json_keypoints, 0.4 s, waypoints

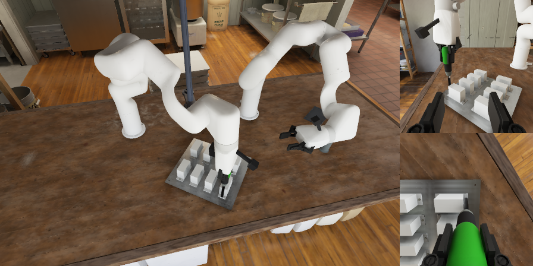R 554 24 952, 6 7 -100, 79 -61 1, 34. L 480 306 969, 0 -100 0, -100 0 0, 55. Camera 989 -172 1624, -68 16 -71, 22 98 0
{"right": {"points": [547.3, 15.9, 1071.1, 533.0, 40.2, 951.4, 575.5, 7.2, 951.7]}, "left": {"points": [479.7, 425.9, 968.9, 442.3, 305.9, 968.7, 517.3, 305.9, 968.9]}}

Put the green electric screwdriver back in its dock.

{"right": {"points": [546.7, 15.9, 1103.6, 545.4, 29.1, 983.9, 561.2, 16.9, 984.0]}, "left": {"points": [479.8, 425.9, 968.8, 442.4, 305.8, 968.7, 517.4, 305.9, 968.8]}}
